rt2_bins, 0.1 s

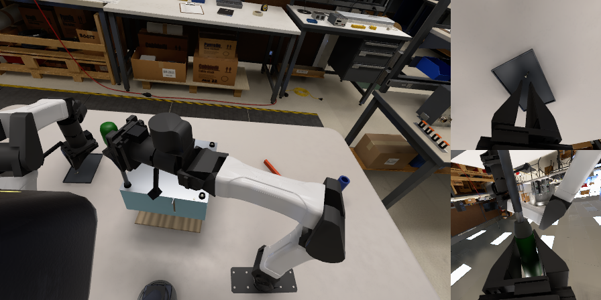R 250 120 1095, 42 90 -9, -91 42 -2, 29. L 428 371 803, 0 0 -100, 60 80 0, 14. Camera -126 -86 1497, 70 -11 -71, -4 -99 12

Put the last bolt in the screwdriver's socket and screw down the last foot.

0 128 128 128 128 128 128 190 128 128 128 128 128 163 206
